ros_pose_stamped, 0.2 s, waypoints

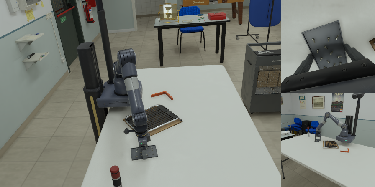R 222 -486 15, 0 0 -100, -19 98 0, 96. Base. Camera 399 -1564 986, -13 87 -48, 99 9 -10
pose: {position: {x: 0.2216, y: -0.4863, z: 0.0150}, orientation: {x: 0.095, y: -0.995, z: 0.000, w: 0.002}}
gripper: {position: 0.0958}
base: {forward: 0.0000, left: 0.0000, turn_left: 0.000}

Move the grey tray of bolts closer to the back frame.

pose: {position: {x: 0.2217, y: -0.4862, z: 0.0177}, orientation: {x: 0.094, y: -0.996, z: 0.000, w: 0.002}}
gripper: {position: 0.0858}
base: {forward: 0.0000, left: 0.0001, turn_left: 0.000}
